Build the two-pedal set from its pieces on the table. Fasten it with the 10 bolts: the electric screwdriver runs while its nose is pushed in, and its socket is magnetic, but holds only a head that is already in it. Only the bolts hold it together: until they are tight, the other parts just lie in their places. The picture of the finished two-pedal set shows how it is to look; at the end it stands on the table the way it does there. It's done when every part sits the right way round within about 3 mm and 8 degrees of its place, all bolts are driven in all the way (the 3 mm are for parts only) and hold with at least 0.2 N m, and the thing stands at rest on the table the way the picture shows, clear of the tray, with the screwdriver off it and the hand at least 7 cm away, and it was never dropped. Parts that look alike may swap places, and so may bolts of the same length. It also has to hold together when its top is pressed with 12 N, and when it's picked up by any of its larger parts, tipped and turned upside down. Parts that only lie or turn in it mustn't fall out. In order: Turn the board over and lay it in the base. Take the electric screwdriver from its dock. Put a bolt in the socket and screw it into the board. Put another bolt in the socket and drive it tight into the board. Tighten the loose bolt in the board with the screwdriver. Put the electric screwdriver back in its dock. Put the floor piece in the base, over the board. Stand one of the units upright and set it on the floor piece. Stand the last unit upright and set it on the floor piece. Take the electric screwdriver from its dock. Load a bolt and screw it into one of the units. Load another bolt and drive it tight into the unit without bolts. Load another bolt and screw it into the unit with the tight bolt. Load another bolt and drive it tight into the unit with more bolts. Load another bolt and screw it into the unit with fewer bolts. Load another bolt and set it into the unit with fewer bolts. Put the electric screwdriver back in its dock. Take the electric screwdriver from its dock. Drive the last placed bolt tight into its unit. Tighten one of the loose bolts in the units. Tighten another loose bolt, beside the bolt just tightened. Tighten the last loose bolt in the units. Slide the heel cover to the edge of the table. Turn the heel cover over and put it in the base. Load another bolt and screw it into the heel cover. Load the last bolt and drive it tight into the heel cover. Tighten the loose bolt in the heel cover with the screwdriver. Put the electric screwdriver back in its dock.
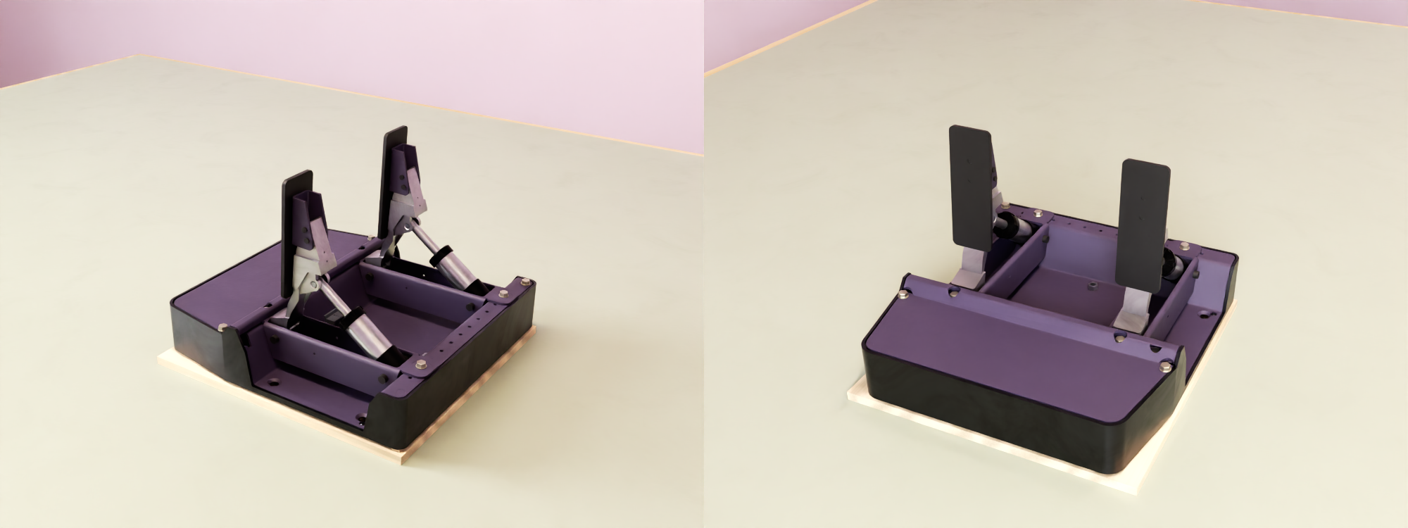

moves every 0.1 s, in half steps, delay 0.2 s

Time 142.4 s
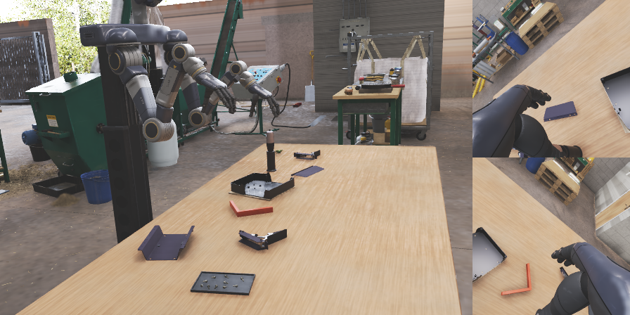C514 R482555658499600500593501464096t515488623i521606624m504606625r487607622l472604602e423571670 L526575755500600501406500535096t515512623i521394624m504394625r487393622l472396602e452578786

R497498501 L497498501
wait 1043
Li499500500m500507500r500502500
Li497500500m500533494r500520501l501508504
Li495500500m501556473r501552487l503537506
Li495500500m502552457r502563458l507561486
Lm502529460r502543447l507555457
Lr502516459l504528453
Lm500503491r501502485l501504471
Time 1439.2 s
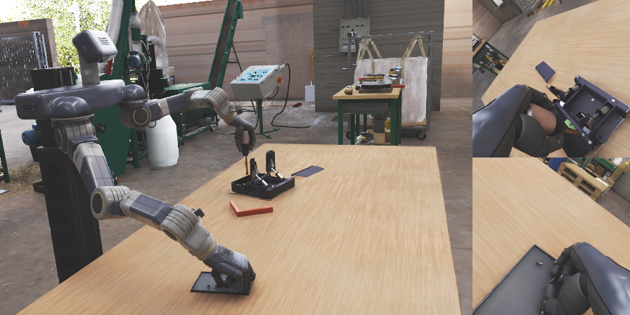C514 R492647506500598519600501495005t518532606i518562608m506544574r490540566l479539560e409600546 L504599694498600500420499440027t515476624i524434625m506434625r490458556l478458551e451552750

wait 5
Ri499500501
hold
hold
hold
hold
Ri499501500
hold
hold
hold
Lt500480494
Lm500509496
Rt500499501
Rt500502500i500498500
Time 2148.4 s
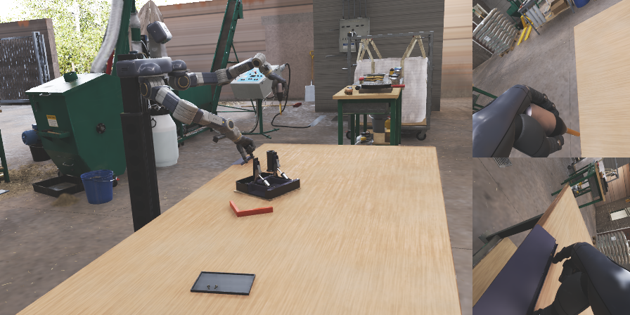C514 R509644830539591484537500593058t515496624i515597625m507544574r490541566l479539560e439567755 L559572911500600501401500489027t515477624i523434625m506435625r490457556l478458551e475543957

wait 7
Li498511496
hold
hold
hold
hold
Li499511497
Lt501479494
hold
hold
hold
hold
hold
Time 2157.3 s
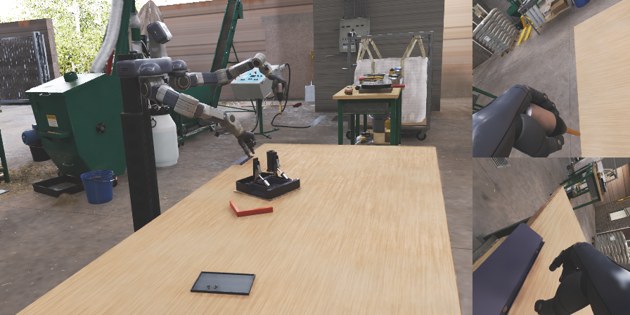C514 R512632829539591484537500593018t516522625i516568625m507544571r490540564l479540557e441556753 L559572911500600501401500489027t515477624i524434626m507434626r490457556l478458551e475543957

R500490500i498521501m500500503
Rr500500501l500500501
Rt500498500
hold
hold
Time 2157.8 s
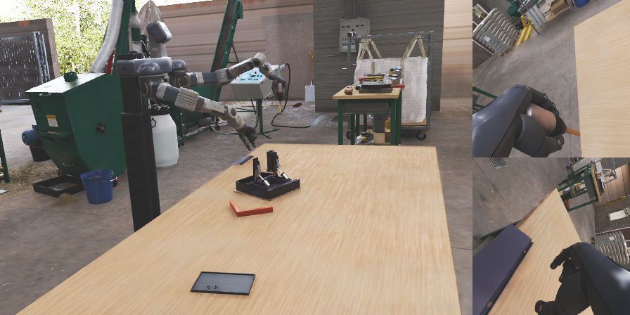C514 R513628829539591484537500593039t515509624i515584625m507543574r490540565l479539559e442553753 L559572911500600501401500489027t515477624i524434626m507434626r490457556l478458551e475543957

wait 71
Lt503479494
hold
Rt500497501i501505501m499500507
Rt500490501i504512501m498504525
Rt500483499i505515500m498528545 Lt502479494
Rt500482498i506513499m501552542
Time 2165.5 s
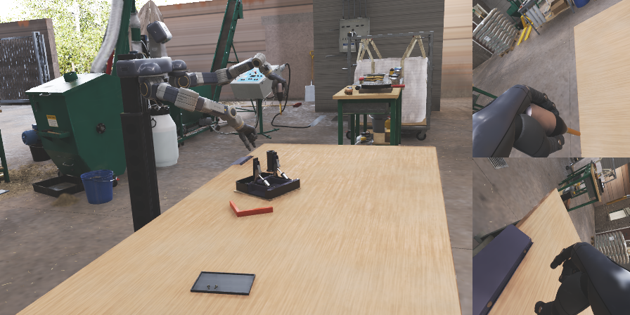C514 R513628829539591484537500593042t515508625i516587626m506543578r490540566l479539559e442553753 L559572911500600501401500489027t515477624i524434626m507434626r490457556l478458551e475543957

Ri504507499m503553527
Ri503505499m500536508
Ri502503499m500519500
hold
hold
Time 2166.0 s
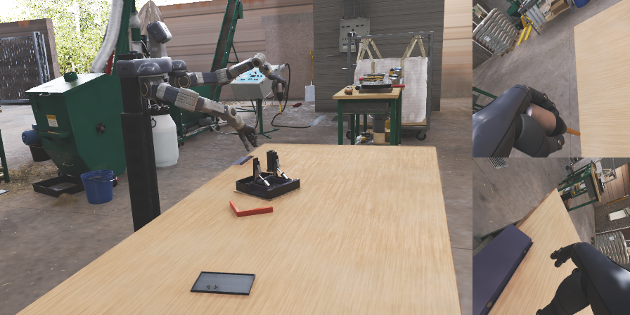C514 R513628829539591484537500593096t515488623i523604625m507600626r490540566l479539559e442553753 L559572911500600501401500489027t515477624i524434626m507434626r490457556l478458551e475543957

hold
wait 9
Lt501479494
R494498500498502499500t500509501i500495501m500495500
R487498506494510504500i500488500m500488500
R479498512489522507500t500513501i500489500m500488500 Lt502479494
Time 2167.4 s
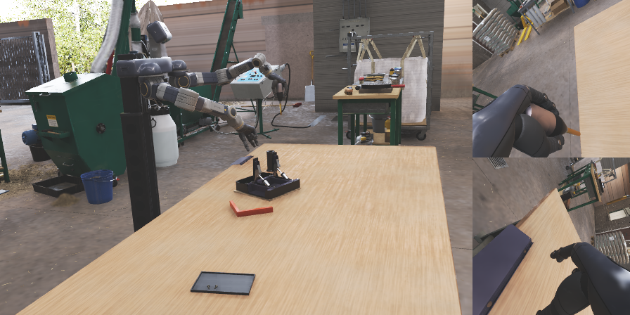C514 R513628829539591484537501593096t515488623i524604625m506606625r490540566l479539559e442553753 L559572911500600501401500489027t515477624i524434626m507434626r490457556l478458551e475543957

R473498516484534505500t500513500m500488500
R471498517482542502500t500513500i500492499m500488500e530534536
R466498518486550493500t500513500i500488500m500488500
R464498517489554482500t500514500i500488500m500488500
R465496515496550475500t500512500i500488500m500488500
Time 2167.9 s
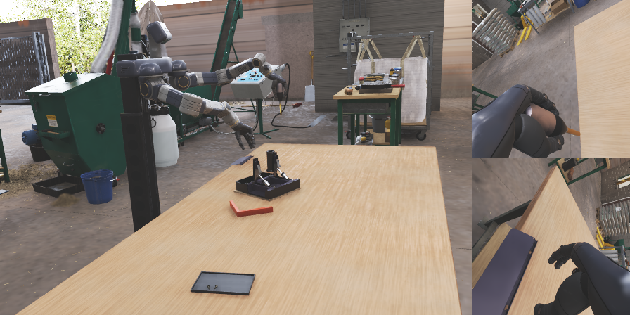C514 R507628831528589463561513578065t515508624i524588625m506588625r490540566l479539559e445559758 L559572911500600501401500489027t515477624i524434626m507434626r490457556l478458551e475543957

R468498514502546469500t500510500i500489500m500488500e509554541
R466500512508542465500t501507499i500495500m500496499r500500499l500500499
R465500509514540458500t502521495i499489498m500490497r500500497l500500498
R466502507520536454500t503533488i498483495m500484494l501500497
R465502509523532453500t503527490i499484496r500500497 Lm499510496
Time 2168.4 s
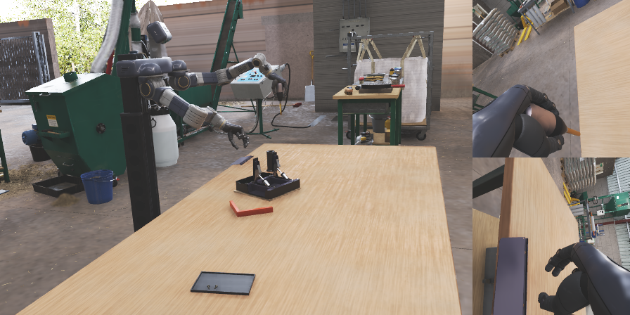C514 R498627835532582452589490544033t515524624i524572625m506573625r490540565l479539559e448575769 L559572911500600501401500489027t515477624i524434626m507434626r490457556l478458551e475543957

R467502510525530453500t499485504i501506502m500505503r500500502l500500502e480550533
R471502509526526454500r500500502l500500502
R475504506528522455500e460552524
R475504504530518455500t499490502r500500502l500500501e435568518
R476502502531516454500e416570516
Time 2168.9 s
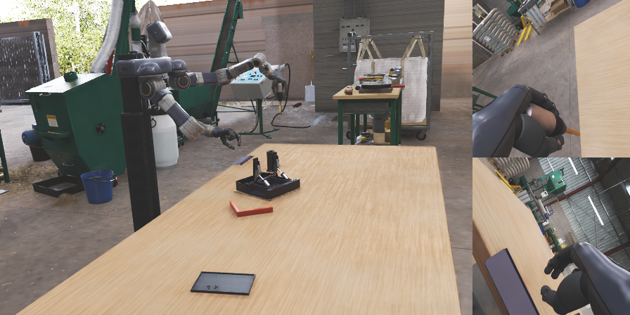C514 R491627837554574460583445510025t516529623i524569625m506569625r490540565l479539559e442590777 L559572911500600500401500489027t515477624i524434626m506435626r490457556l478458551e475543957

R478502501530514455500e415562519
R482500502525510464500e430544520
R486500504517506474500e452530517
R491500501509504486500
hold
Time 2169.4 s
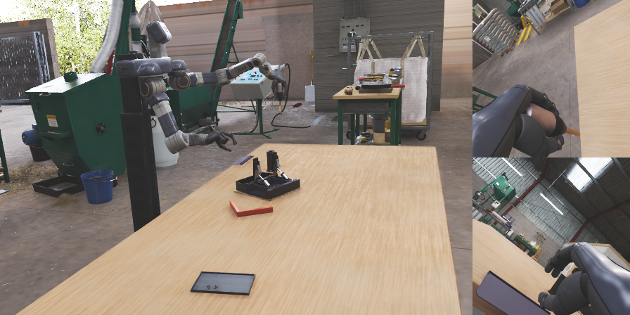C514 R487627839574560470557420482032t515523624i524570625m506570625r490540566l479539559e422606782 L559572911500600500401500489027t515477624i524434626m506435626r490457556l478458551e475543957

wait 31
Lm500509496
hold
hold
hold
hold
hold
hold
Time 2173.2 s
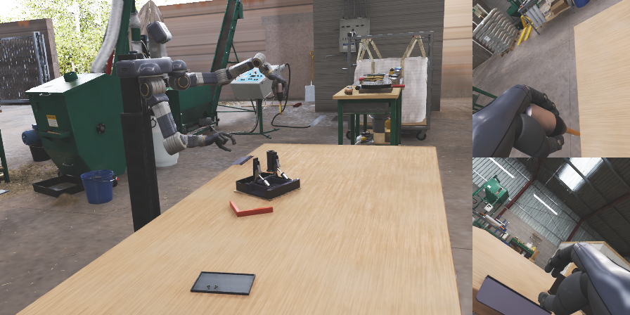C514 R486627839576558470554418479032t515523624i524570625m506570625r490540566l479539559e419608783 L559572911500600500401500489027t515477624i524434626m507434626r490457556l478458551e476543957

hold
hold
hold
hold
hold
hold
hold
hold
hold
hold
hold
hold
Lm500509497
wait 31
R498504499
R501516498
R503530499
R504544499
R504552499
R504552499
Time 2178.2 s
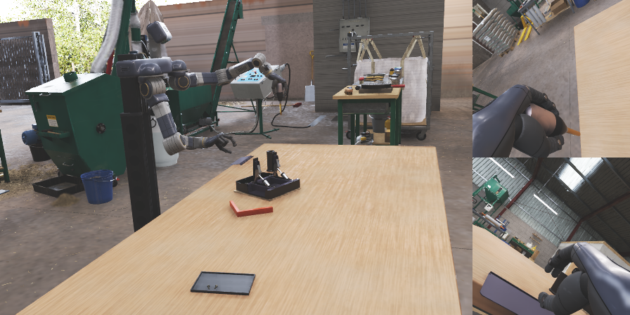C514 R487631839576557470554418479032t515523624i524570625m506570625r490540566l479539559e418609784 L559572911500600501401500489027t515477624i524434626m507434626r490457556l478458551e476543957

R505544498
R508530494502502501500
R513518492
R518508491500500500500
R523502489
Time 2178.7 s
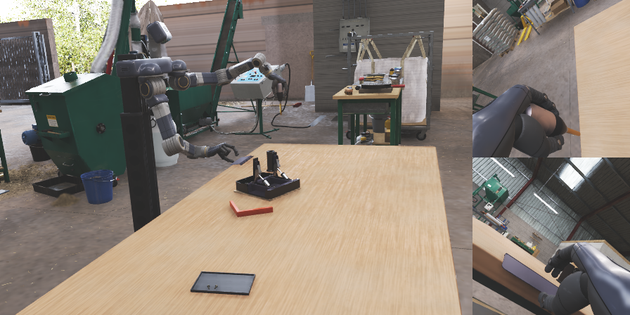C514 R489643839576558470553418479032t515523624i524570625m506570625r490540566l479539559e416611788 L559572911500600501401500489027t515477624i524434626m507434626r490457556l478458551e476543957

R524498487
R517494489t500503500i500499500m500499500
R506486494501500504500t500508499i500497499m500496499r500500498l500500499
R501478498504500508500t501512498i499495499m500495498r500500497l500500497
R503472497506500513500l501500497
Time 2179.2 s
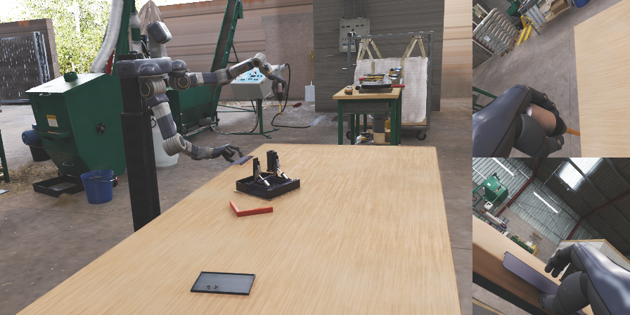C514 R495644836576558470554418479032t515523624i524570625m506570625r490540566l479539559e418610787 L559572911500600501401500489027t515477624i524434626m507434626r490457556l478458551e476543957

R506470496506500515500t501505499i500499500m500499500r500500497
R511472493506500515500t501505499i500499500m500499500r500500497l500500498
R510474495506500513500t500503499i500498500m500498500l500500498
R508478494505500510500t500505499i500497500m500497500r499500497l500500498
R503486497504500508500t500505499i500497500r499500497l500501498
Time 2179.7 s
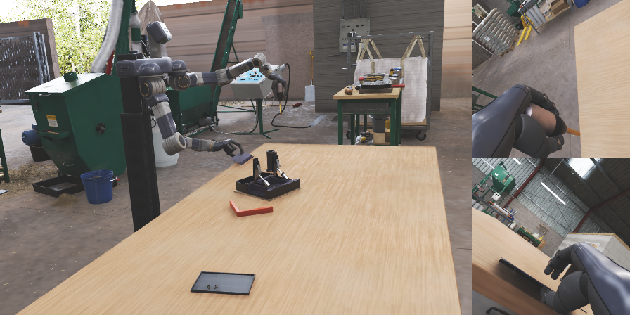C514 R497637836567569473564427475019t516531623i523566625m506565624r491540562l479539556e418608783 L559572911500600501401500489027t515477624i524434626m507434626r490457556l478458551e476543957

R496496499t500506499i500497500m500498500l500501498
R494504500t500502500i500499500r500501498l500501498
R494504500t500504499i500499499m500498499r500501498
R494502500i500499499l500501499
Rt501507498i500496499m500496499r500501499l500501499
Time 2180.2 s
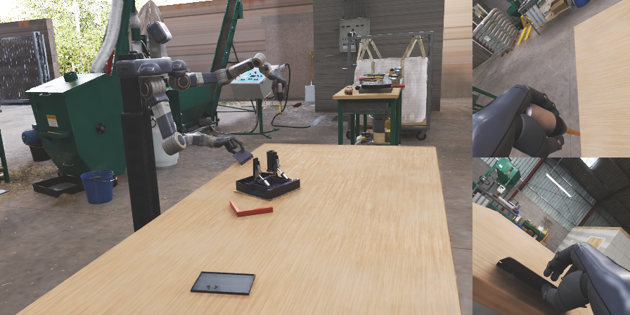C514 R497636835564572474567431473010t516536622i523562625m506562624r490541558l478541552e418608782 L559572911500600500401500489027t515477624i524434626m507434626r490457556l478458551e475543957

Rr500501499l500501499
Rr500501499 Lt503478494
Rt500503499i500498500m500498500r500501499
Ri500498500m500498500r500501499
Rt500502500
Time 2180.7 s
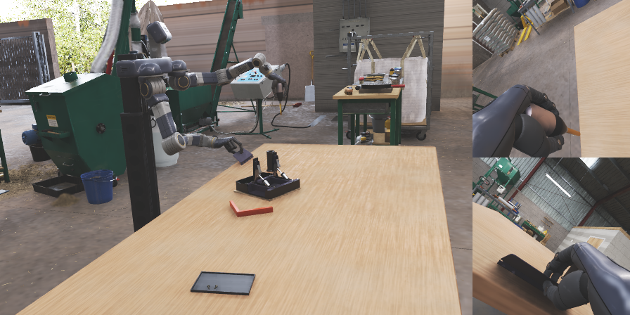C514 R497636836564572474567431473001t516542621i523558623m506558623r490542557l478542551e418608782 L559572911500600501401500489027t515477624i524434626m507434626r490457556l478458551e476543957

Rt500503500i500498500m500498500
Rt500504499
Ri500498500m500498500
Rt500505498i499497499m500497499
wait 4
Ri500498500
hold
Li498510497
Ri500497499
hold
Rt501506498 Lt502479494
hold
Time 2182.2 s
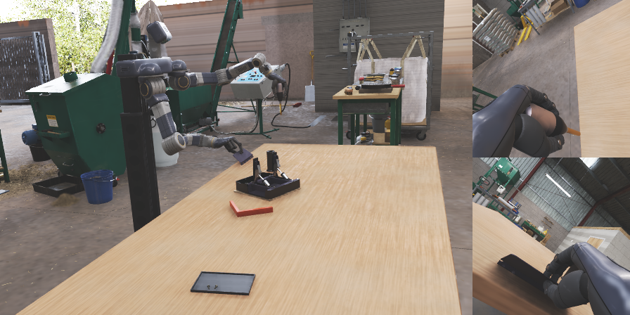C514 R497636836564572474567431473000t516543621i523556624m506556623r490543556l478542551e418608782 L559572911500600500401500489027t515477624i524434626m507434626r490457556l478458551e476543957

hold
Rm499497499
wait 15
Ri499497499 Lt501479494
hold
hold
Lm499510496
hold
hold
hold
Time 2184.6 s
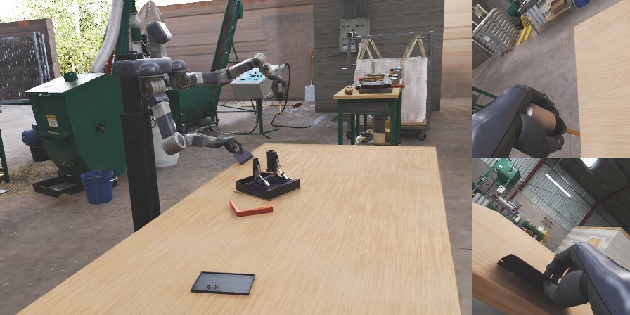C514 R497636836564572474567431473000t516543622i523556624m506556623r490543556l478542551e418608782 L559572911500600500401500489027t515477624i524434626m507434626r490457556l478458551e476543957

hold
hold
hold
Rt500506498
hold
hold
hold
hold
hold
hold
hold
hold
hold
Rm500497500
hold
Rt501507498
Ri500496499m500497499
hold
hold
Rt500508497i499496499m500496498
hold
hold
Rt501508497
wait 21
Rt501509497
hold
hold
Rm500496499
Ri499495499
hold
Ri499495498
hold
Rt501510496
hold
hold
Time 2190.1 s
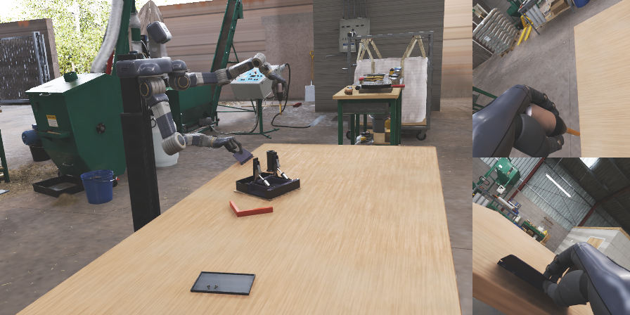C514 R497636836564572474567431473000t516543622i523555625m506555625r490543556l478542551e418608782 L559572911500600500401500489027t515477624i524434626m506434625r490457556l478458551e476543957

hold
hold
hold
hold
hold
hold
hold
hold
Rm500495498
hold
hold
hold
hold
hold
hold
hold
Ri500496499
hold
hold
hold
hold
hold
hold
Rt502510496
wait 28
Lm500509497
Re484506505
Re459516513
Re449522520
Re447522524
Re449518525
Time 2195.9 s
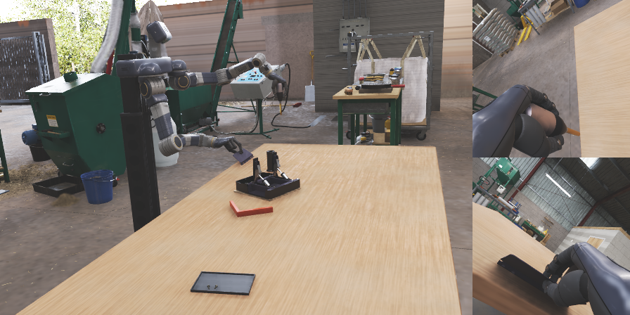C514 R497636836564572474567431473000t517543622i524555625m507555625r490543556l478542551e411611785 L559572911500600501401500489027t515477624i524434626m507434626r490457556l478458551e476543957

Re450516527
Re455514527
Re461510527
Re466508524
Re471506522
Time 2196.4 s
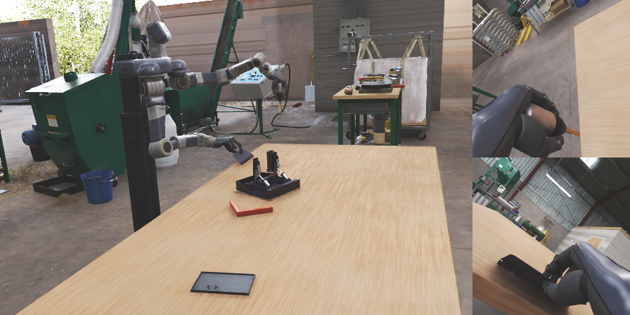C514 R497636836564572474567431473000t517543622i524555625m507555625r490543556l478542551e401615790 L559572911500600500401500489027t515477624i524434626m507434626r490457556l478458551e476543957

Re476506519
R506490496
R513478492
R520464490i499495498
R524452485500498500500t502510496
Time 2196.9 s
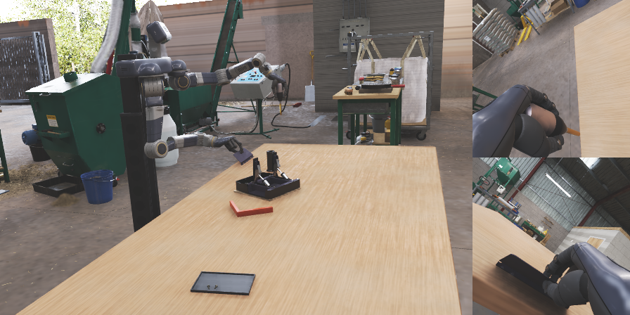C514 R498635835564572474567431473000t517543622i524555625m507555625r490543556l478542551e394616795 L559572911500600500401500489027t515477624i524434626m507434626r490457556l478458551e476543957

R522446480495496502500m499494497
R515442474490492505500e492500510
R507436456482484511500
R500430439473476518500m500495498
R498424432469474521500
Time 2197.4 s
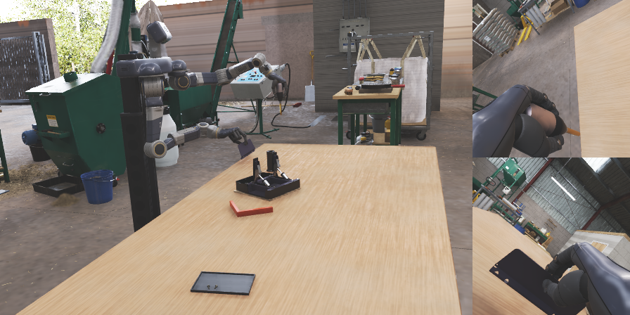C514 R504622830562573473571432480000t517544622i524556625m506554625r490543556l478542551e392617800 L559572911500600500401500489027t515477624i524434626m507434626r490457556l478458551e476543957

R496424431468472521500
R495432435465472522500
R497442435465472522500
R497452435465470522500t500509496m499495497
R498460434464470524500
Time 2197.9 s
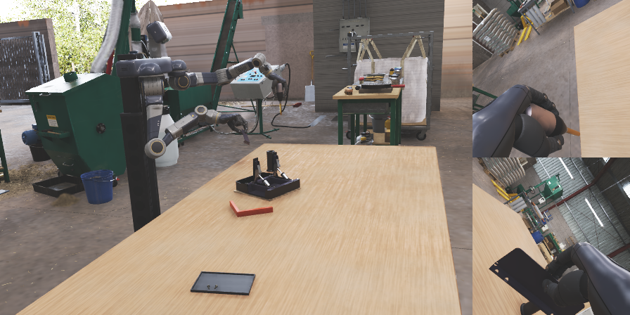C514 R504602810554576464584450522000t518544622i524556625m507554625r490543556l478542551e397611780 L559572911500600500401500489027t515477624i524434626m507434626r490457556l478458551e475543957

R496470431464470524500
R494476432466470524500
R496480433466470524500
R497482435466472524500
R498484434467472522500t500509497
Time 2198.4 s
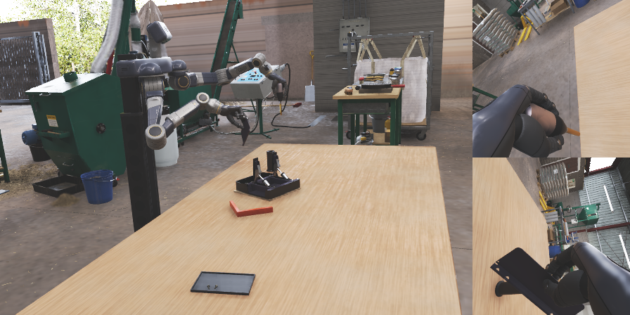C514 R504594791550573454580483558000t517544622i524556625m506554625r490543556l478542551e403588751 L559572910500600501401500489027t515477624i524434626m507434626r490457556l478458551e475543957

R498486434467472522500
R498488434467472522500
R497492435466470524500
R495496435466470524500 Lm499510496
R496498433465472522500
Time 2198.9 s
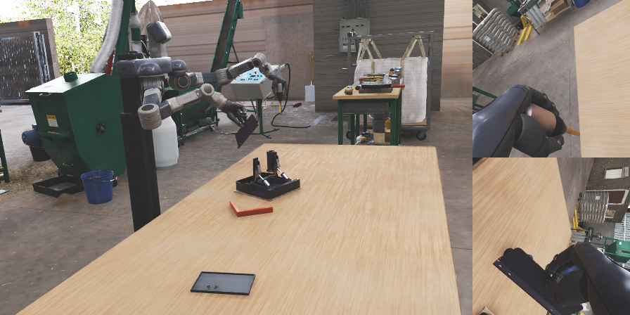C514 R504591774548568445563516576000t517543622i524556625m506554625r490543556l478542551e402568740 L559572910500600501401500489027t515477624i524434626m507434626r490457556l478458551e475543957

R496504433465472522500e503442491
R493508434466472524500
R494508432464470524500
R498510432464470524500
R498518432464470524500
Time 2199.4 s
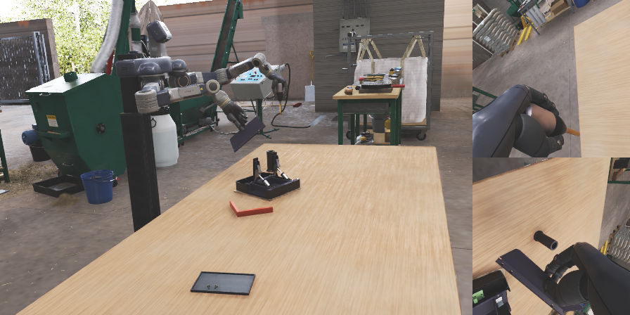C514 R503592754551558437531556577000t517543623i524556625m506554625r490543556l478542551e401549736 L559572910500600501401500489027t515477624i524434626m506434625r490457556l478458551e475543957

R496528433464470524500
R495540435465472522500
R496548437467472522500e520492503
R498556438467472522500
R497560435465472522500
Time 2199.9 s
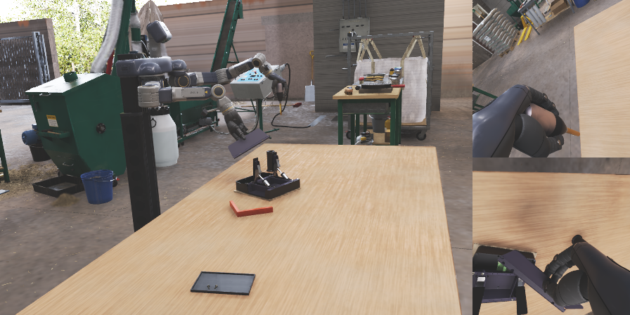C514 R503601735557549434496582558000t517543623i524556625m506554625r490543556l478542551e405545736 L559572910500600501401500489027t515477624i524434626m506434625r490457556l478458551e475542957

R497558442470476519500
R499548449476482515500
R507542460486488510500
R514538471494494504500m500496498
R514528479
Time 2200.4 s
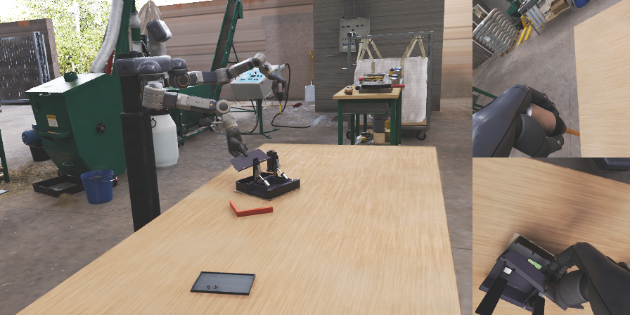C514 R505616719563543435473590533000t517543623i524556625m506554624r490543556l478542551e410548737 L559572910500600501401500489027t515477624i524434626m506434625r490457556l478458551e475542958

R507518486t499510496
R503506492
hold
Lt501478494
hold
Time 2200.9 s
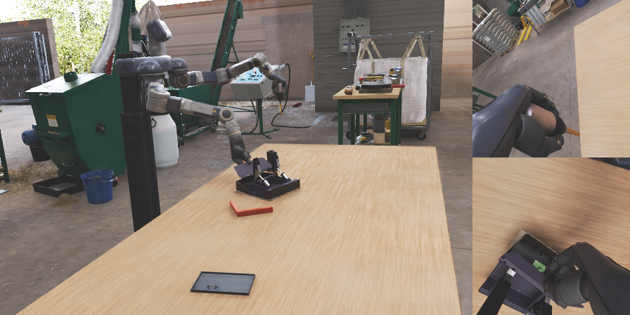C514 R507621716563543435473590533000t517543623i524556625m506555625r490543556l478542551e412551738 L559572910500600501401500489027t515477624i524434626m506434625r490457556l478458551e475542958

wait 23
Rt500511496
hold
hold
hold
hold
hold
hold
hold
hold
hold
hold
hold
hold
hold
hold
hold
hold
hold
hold
Rt499511495
hold
hold
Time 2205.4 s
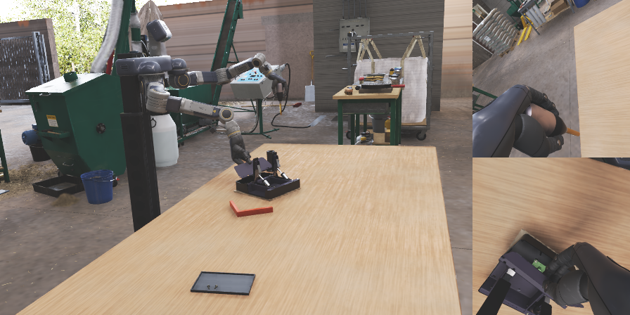C514 R507621716563543435473590533000t517543623i524556625m506555625r490543556l478542551e412551738 L559572910500600501401500489027t514476624i524434626m506434625r490457556l478458551e475542958

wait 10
Lm500509496
hold
Lt502478494
hold
Lm500509497
hold
hold
hold
hold
hold
hold
Li498511497
hold
hold
hold
hold
hold
hold
Ri498494498
hold
hold
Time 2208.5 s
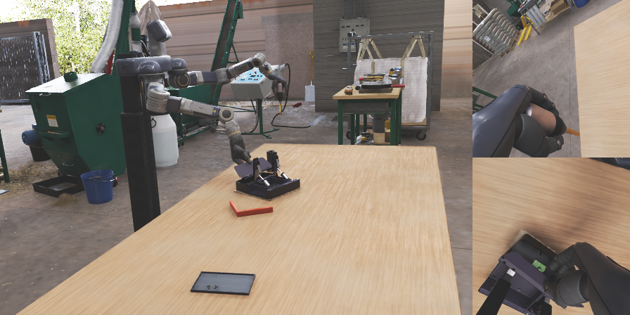C514 R507621716563543435473590533000t517543623i524556625m506555625r490543556l478542551e412551738 L559572910500600501401500489027t514476624i524434626m506434626r490457556l478458551e475542958

hold
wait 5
Lt503478494
hold
hold
hold
